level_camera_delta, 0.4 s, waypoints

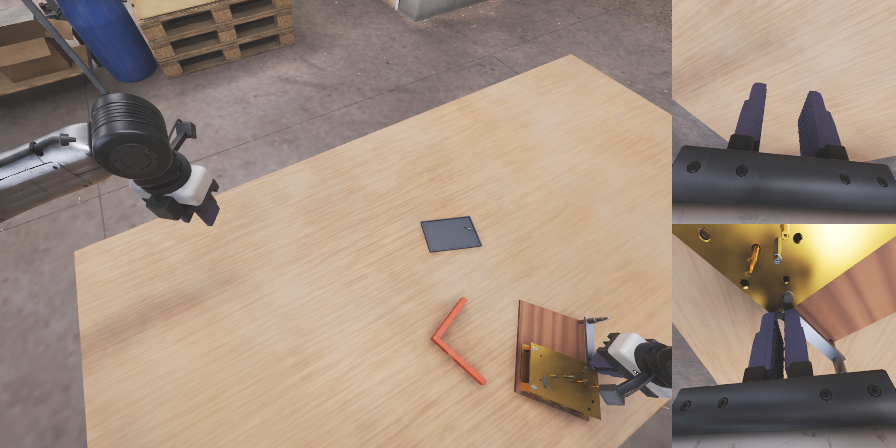R 555 615 1, 3 100 3, -62 0 79, 6. L -240 399 235, -1 100 0, 99 1 -16, 32. Base. Head 2 62. Camera 673, 0 88 47, 100 0 0

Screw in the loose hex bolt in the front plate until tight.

R502500487500604500497 L500499500 E499500
